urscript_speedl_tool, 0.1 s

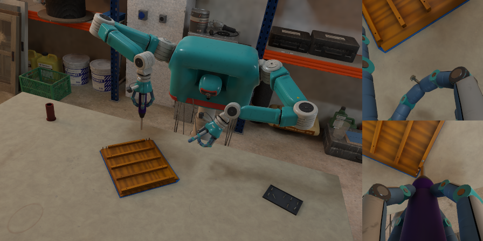R -98 691 1203, 1 100 0, -14 0 99, 29, tips 0 -21 123, 21 0 123, 0 22 122, -21 0 122. L 175 798 1090, -57 81 -12, -55 -26 79, 0, tips 0 5 110, 85 0 118, 0 -6 111, -76 0 122. Base. Camera 915, 6 53 85, 99 -12 0

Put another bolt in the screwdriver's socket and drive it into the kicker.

speedl(in_tool([0.000, 0.000, 0.000, 0.00, 0.00, 0.00]), a=5) # right
rq_move(226) # right
set_thumb([0.000, 0.000, 0.000]) # right
set_index([0.000, 0.000, 0.000]) # right
set_middle([0.000, 0.000, 0.000]) # right
set_ring([0.000, 0.000, 0.000]) # right
speedl(in_tool([-0.082, 0.155, 0.087, -0.05, 0.22, 1.13]), a=5) # left
rq_move(255) # left
set_thumb([0.000, 0.000, 0.000]) # left
set_index([0.000, 0.000, 0.000]) # left
set_middle([0.000, 0.000, 0.000]) # left
set_ring([0.000, 0.000, 0.000]) # left
set_base([0.000, 0.000, 0.00])
